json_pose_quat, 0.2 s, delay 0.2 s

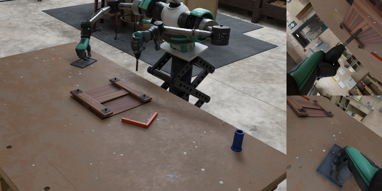R 545 -279 770, -11 20 -97, 90 43 -1, 0, tips 17 36 106, 19 58 108, 7 43 74, -9 41 66, -21 39 59. L 598 246 1021, 69 71 -10, -68 70 21, 0, tips 36 -65 102, 20 -36 73, 5 -36 73, -9 -31 71, -22 -29 69. Base. Camera 1787 1589 1714, -60 -65 -47, -75 66 5
{"right": {"position": [0.545, -0.279, 0.770], "rotation": [0.102, -0.530, -0.840, -0.057], "gripper": 0.000, "thumb": [0.017, 0.036, 0.106], "index": [0.019, 0.058, 0.108], "middle": [0.007, 0.043, 0.074], "ring": [-0.009, 0.041, 0.066], "little": [-0.021, 0.039, 0.059]}, "left": {"position": [0.598, 0.246, 1.021], "rotation": [0.586, -0.213, 0.711, 0.326], "gripper": 0.000, "thumb": [0.036, -0.065, 0.102], "index": [0.020, -0.036, 0.073], "middle": [0.005, -0.036, 0.073], "ring": [-0.009, -0.031, 0.071], "little": [-0.022, -0.029, 0.069]}, "base": [0.000, 0.000, 0.000]}

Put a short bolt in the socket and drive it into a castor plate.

{"right": {"position": [0.543, -0.272, 0.758], "rotation": [0.100, -0.524, -0.844, -0.056], "little": [-0.020, 0.038, 0.059]}, "left": {"position": [0.598, 0.245, 1.022], "rotation": [0.584, -0.214, 0.713, 0.324], "thumb": [0.034, -0.074, 0.096], "index": [0.020, -0.044, 0.051], "middle": [0.005, -0.043, 0.051], "ring": [-0.009, -0.040, 0.047], "little": [-0.022, -0.040, 0.044]}}
